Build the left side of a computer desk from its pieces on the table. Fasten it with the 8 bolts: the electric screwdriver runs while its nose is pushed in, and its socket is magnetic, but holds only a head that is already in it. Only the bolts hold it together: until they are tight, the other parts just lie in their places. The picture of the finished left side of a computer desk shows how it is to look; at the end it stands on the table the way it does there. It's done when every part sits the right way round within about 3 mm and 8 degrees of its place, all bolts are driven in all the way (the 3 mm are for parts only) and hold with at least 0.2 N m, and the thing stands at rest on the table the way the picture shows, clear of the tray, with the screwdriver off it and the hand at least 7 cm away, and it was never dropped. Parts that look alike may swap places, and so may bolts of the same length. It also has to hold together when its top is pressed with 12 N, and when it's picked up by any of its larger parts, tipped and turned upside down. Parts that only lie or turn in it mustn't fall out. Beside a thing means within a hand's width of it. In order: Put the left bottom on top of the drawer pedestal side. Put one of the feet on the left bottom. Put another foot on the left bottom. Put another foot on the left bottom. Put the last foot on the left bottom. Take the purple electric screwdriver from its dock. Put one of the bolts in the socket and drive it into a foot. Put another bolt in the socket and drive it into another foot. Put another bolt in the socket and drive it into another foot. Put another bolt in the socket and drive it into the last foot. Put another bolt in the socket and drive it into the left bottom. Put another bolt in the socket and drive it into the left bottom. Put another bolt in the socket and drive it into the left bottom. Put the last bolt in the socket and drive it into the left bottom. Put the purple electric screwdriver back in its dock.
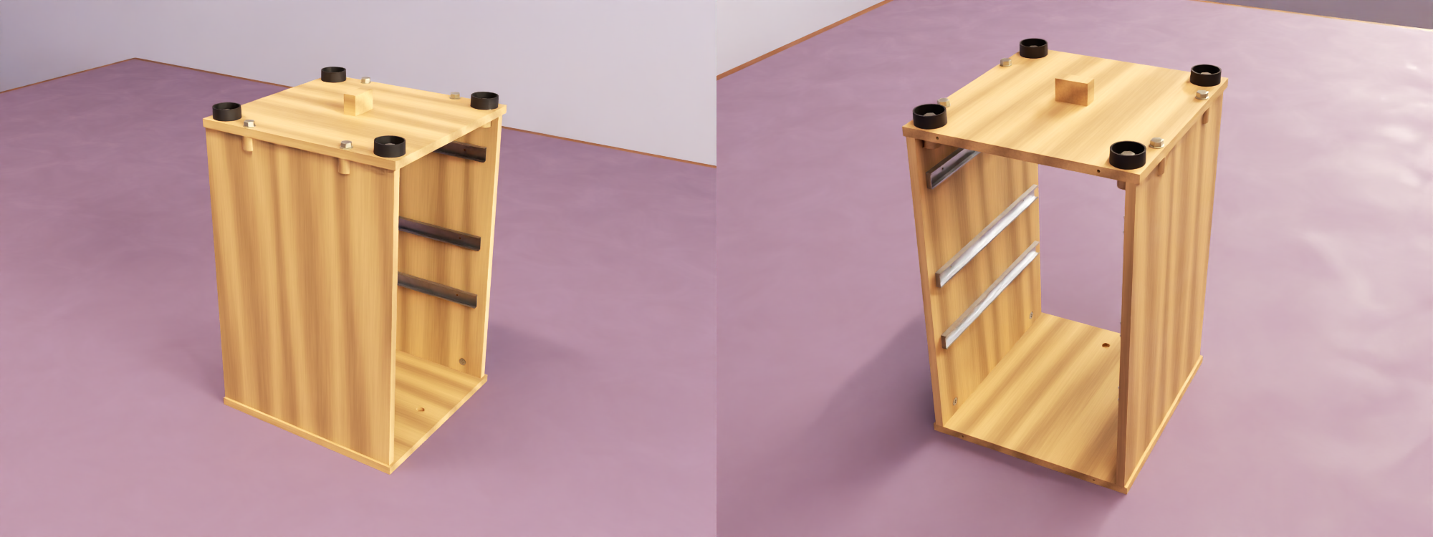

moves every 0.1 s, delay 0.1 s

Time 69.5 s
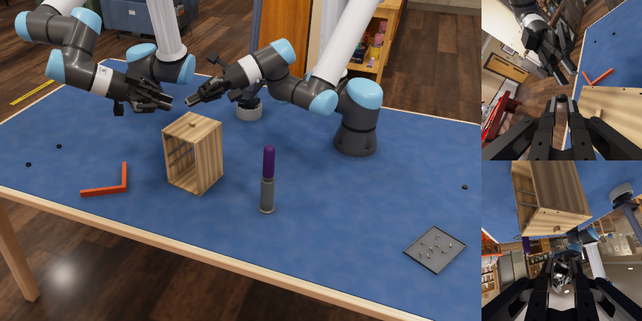C537 R449642510587545519493473596025 L466640508412535467502571571015

R496498500517506496500
R496498500517506496500
R496498499517506496500
R497498499517505496500
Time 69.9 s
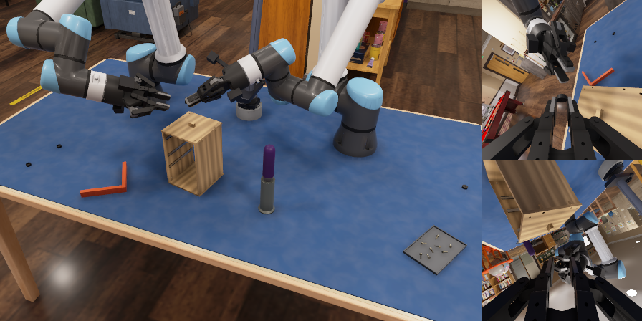C537 R447641509592533520501447585025 L466639508412535467502571571015

R500498499517505496500
R509498499513504497500
R518499499510502498500
R518500500
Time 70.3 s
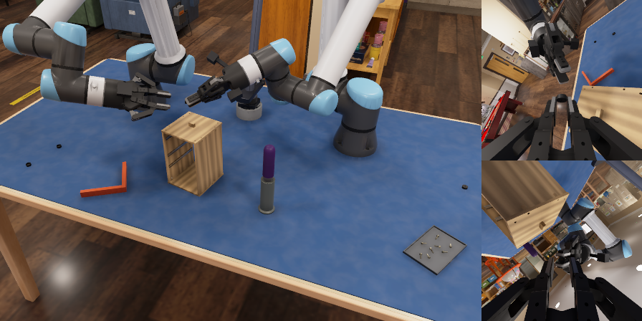C537 R451640509595525521503430571025 L466640508412535467502571571015

R513500499
R509500499500500500500
R505500500
R503500500
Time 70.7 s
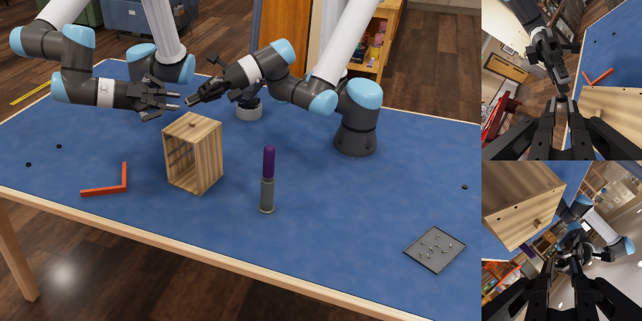C537 R455640509595524521502429570025 L466640508412535467502571571015

R503500500
hold
hold
hold
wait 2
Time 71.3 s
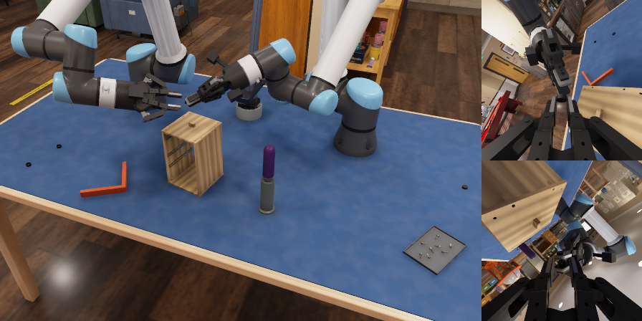C537 R456640509595524521503429570025 L466640508412535467502571571015

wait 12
R503499500
R507499499
R508500499
R507500500
R504500500
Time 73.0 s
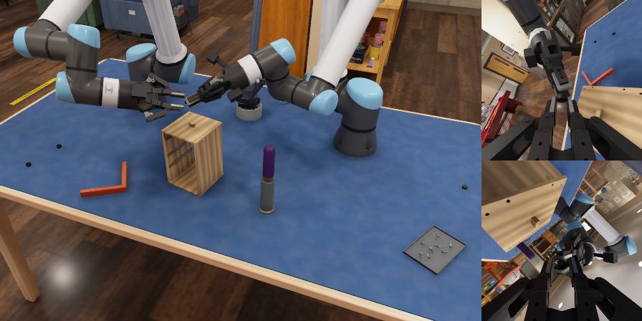C537 R459640509595524521502429570025 L466640508412535467502571571015

hold
hold
R500500500500501500475
hold
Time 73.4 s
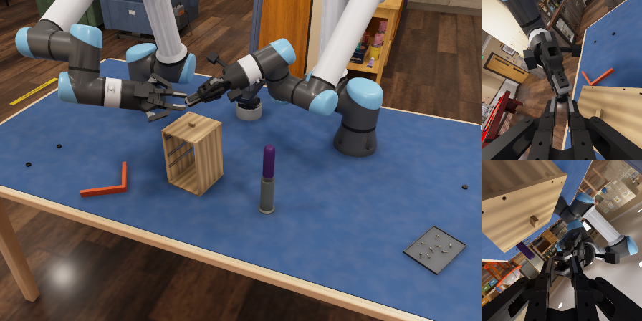C537 R459640509595524521503429571019 L466640508412535467502571571015

R500500500500500500500
hold
hold
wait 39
L500500500500500500514
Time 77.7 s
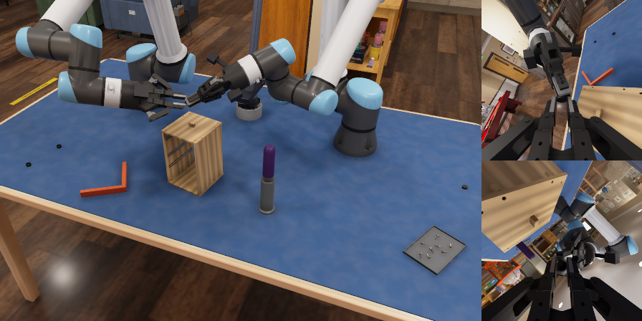C537 R459640509595524521503429571015 L466640508412535467502571571015

L500500500500500500512
hold
hold
R499500500 L501500500
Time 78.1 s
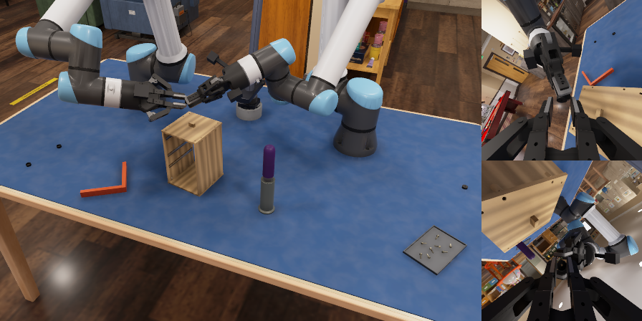C537 R459640509595524521503429571015 L466640508412535467502571571027

R495500501500500501500 L508500500
R491501502500500504500 L516500498
R493502505501499508500 L527500491497500497500
R499502507501499513500 L536501484494499494500
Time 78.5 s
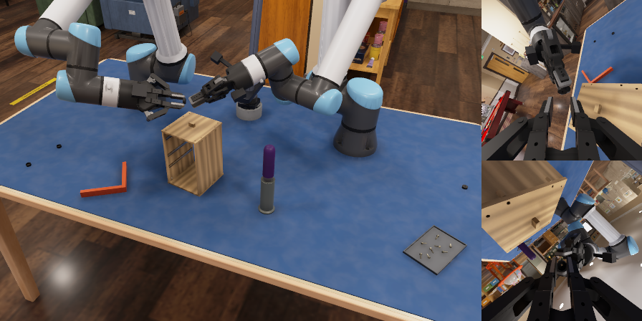C537 R457640509594528521506429570015 L471640507413536467503571570027

R502502508501499517500 L538501475492498491500
R503503509501499518500 L535501468490498488500
R503504509500499518500 L532501465489497485500
R503503509500499519500 L533500465489497484500
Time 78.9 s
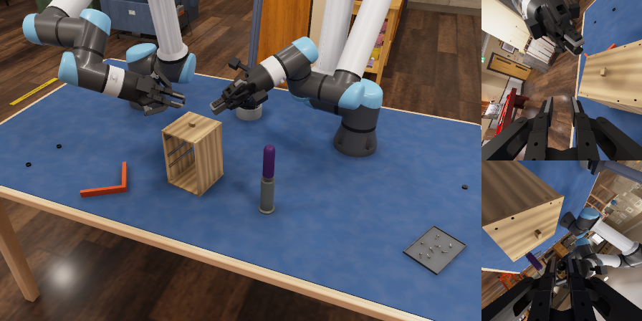C537 R457642512586546523519430569015 L485640498418541461510578562027

R502503509501500519500 L536500466489498484500
R502503510501500519500 L538500468489498484500
R502503510500499519500 L540500470490499484500
R502503509500499519500 L543500472491499483500
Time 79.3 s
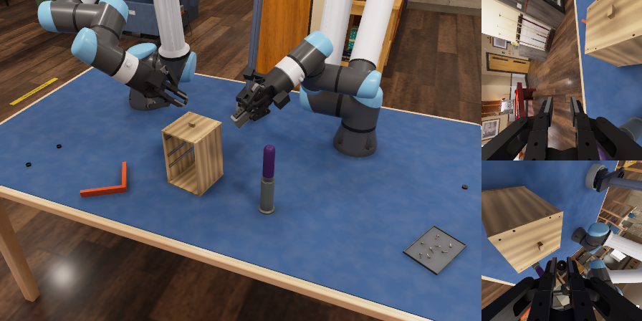C537 R458643517567570525539438568015 L503640482430552451529583547027

R502503509501500518500 L546501474492500483500
R502503509501500518500 L548502476493501483500
R501502509500500518500 L549503478494501483500
R501502509500500518500 L550504480495501483500
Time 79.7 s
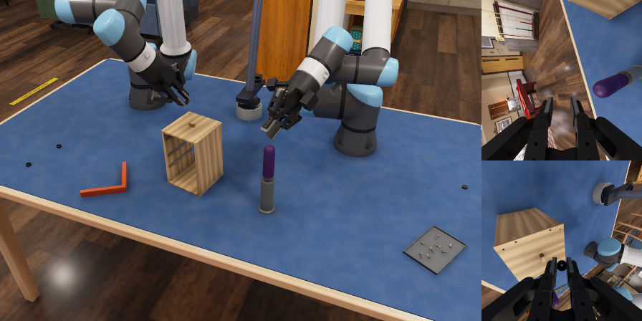C537 R459645521546585526554450568015 L523641470443561445549579536027

R502503510500500519500 L551506482496502484500
R502503510500500519500 L552507484497503484500
R502503509500500518500 L552508486498503485500
R502502509500500518500 L553509487499503486500
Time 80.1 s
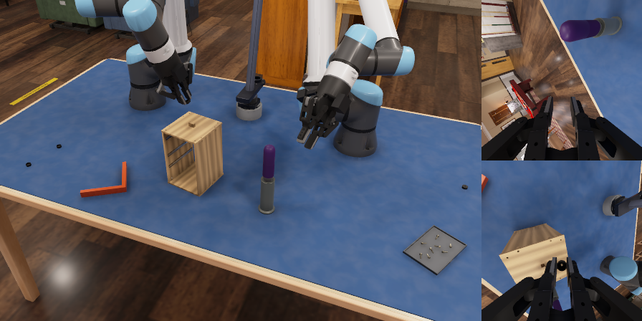C537 R460645524524593526565464567015 L542643464454568443566569530027

R502502509500500518500 L552512489499504486500
R502503508500499518500 L551513491500505486500
R501505508500499518500 L552514492500505487500
R501507509500500518500 L553513494501505488500
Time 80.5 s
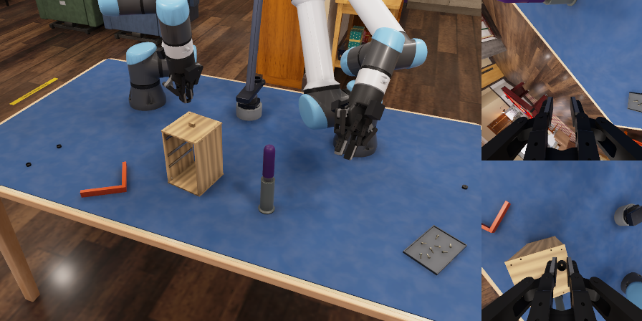C537 R460647528495596526572486568015 L568648458466576445582553522027

R502513507500500514500 L553514498501506488500
R501519505500500510500 L553514501502506488500
R500517503500500505500 L551513504502506489500
R501512502 L551512507502507490500
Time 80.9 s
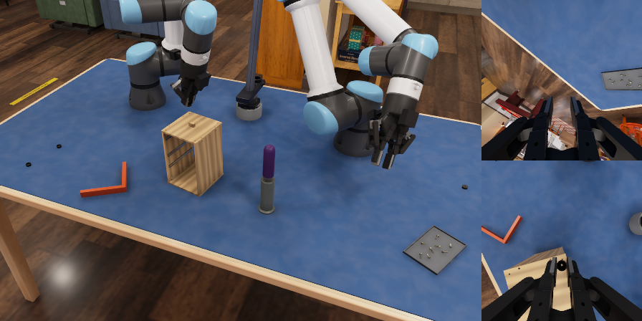C537 R461653531477594526574499567015 L591655458474581448591538514027

R500508501 L551511510502508491500
R500506500 L551511513503508491500
R500504500 L550511515503508491500
R500502500 L549511517503509492500
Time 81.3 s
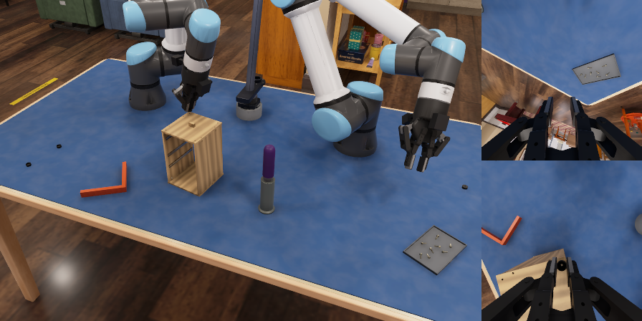C537 R461656532477594526574500567015 L613659462479586453596526503027

L548512520503510493500
L546514521502510494500
L545517522502510494500
L544518524502511495500
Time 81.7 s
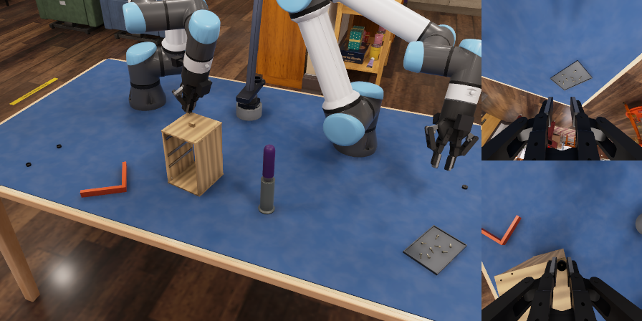C537 R461657532477594526574500567015 L631664470480588458598518491027

L543520525501512496500
L542522524500512496500
L539525525500513496500
L536528528499514497500
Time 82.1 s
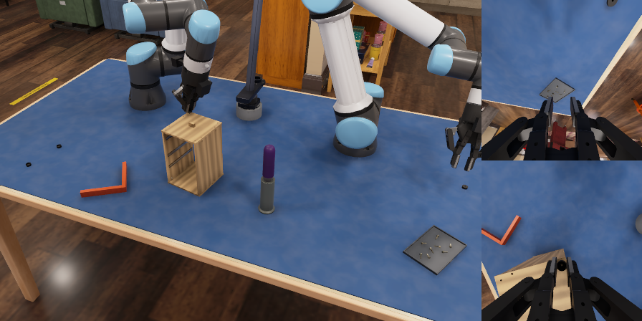C537 R461657532477594526574500567015 L650673480478590462596512474027

L533529529497514497500
L532530530495514497500
L527532529494514497500
L521534526494513498500
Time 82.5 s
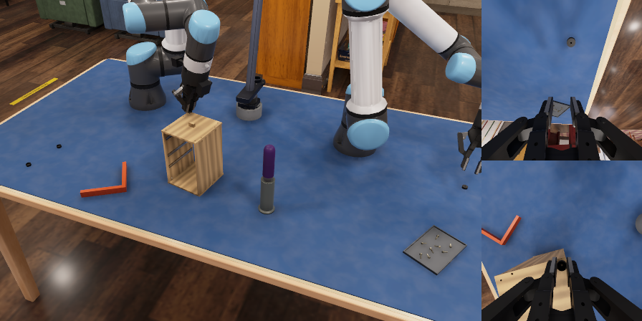C537 R461657532477594526574500567015 L667687495473588462587505450027

L513533519496509498500
L506529510498505499500
L503522504
L501514501
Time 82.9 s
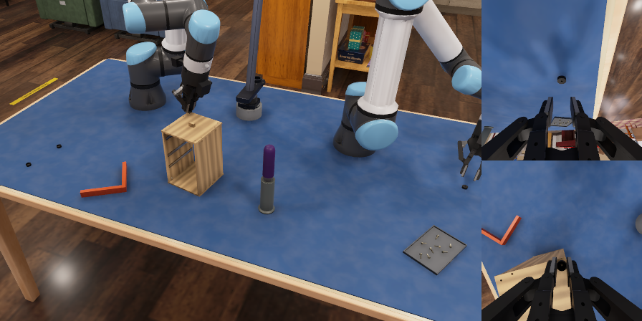C537 R461657532477594526574500567015 L672699502469586460580500440027

L500508500
L500505500
L500503500500500499500
L500502500
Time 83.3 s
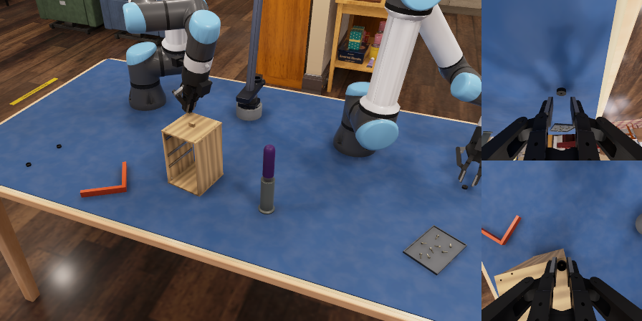C537 R461657532477594526574500567015 L673704502470586460580500440027

hold
hold
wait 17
R500501500
R500503500
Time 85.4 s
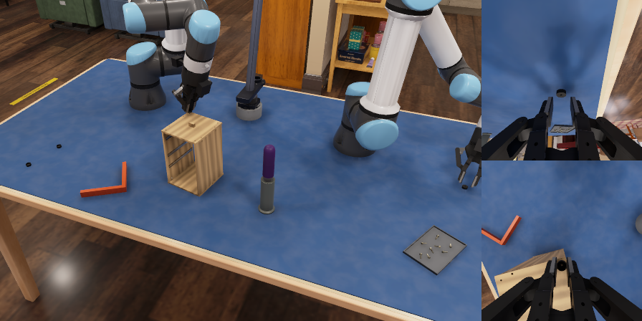C537 R461657532477594526574500567015 L673704502470587460580500440027

R499503500
R499503500 L500500499
R500502500
R501502500 L500500500
